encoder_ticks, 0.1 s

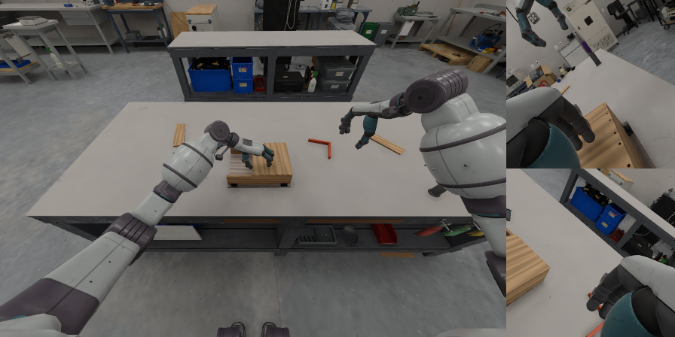R joints 47 51 -10 114 56 -86 12, 678 -372 295, 0 1 -100, 96 26 0, 66, tips 21 15 153, 29 102 155, 6 101 154. L joints 56 21 -36 88 78 -72 -57, 706 -30 105, 6 -27 -96, -2 96 -27, 66, tips 21 -14 153, 30 -101 155, 6 -101 154. Torso joints 501. Base. Head 0 50. Camera 179 0 705, 64 0 -77, 0 -100 0
2585,2632,1939,3344,2681,1073,2182,66,21,15,153,29,102,155,6,101,154,2680,2287,1640,3048,2936,1231,1401,66,21,-14,153,30,-101,155,6,-101,154,501,0,0,2048,2048,2618

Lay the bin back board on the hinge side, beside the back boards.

2584,2632,1939,3344,2681,1074,2182,66,21,15,153,29,101,155,6,101,154,2692,2294,1645,3067,2940,1217,1424,65,21,-16,153,30,-101,155,6,-101,154,501,0,0,2048,2047,2618
